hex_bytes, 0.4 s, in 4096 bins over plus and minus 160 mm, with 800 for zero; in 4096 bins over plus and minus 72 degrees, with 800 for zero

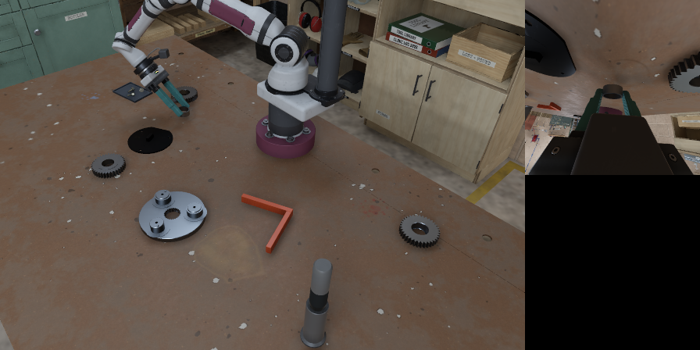R -245 719 1159, 63 74 -24, 30 5 95, 37. Camera 758, 0 65 76, 100 0 0

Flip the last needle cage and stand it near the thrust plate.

8377CC8E17DA7C7844FEE
